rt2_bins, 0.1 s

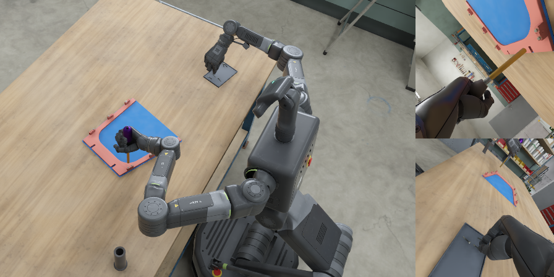R 488 -468 35, 0 1 -100, 23 97 1, 0, tips 14 40 125, 17 49 125, 7 44 74, -10 41 66, -22 39 59. L 596 227 196, 69 72 -10, -70 69 17, 0, tips 36 -63 103, 20 -36 70, 5 -35 71, -9 -30 66, -22 -29 65. Base. Camera 1 1030 1631, 17 -57 -80, -89 -44 12

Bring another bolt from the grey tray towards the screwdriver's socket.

0 132 132 130 128 127 132 255 128 127 128 128 128 127 128 128 128 128 128 128 128 128 128 128 128 128 128 128 128 255 128 128 128 128 128 128 128 128 128 128 128 128 128 128 128 128 128 128
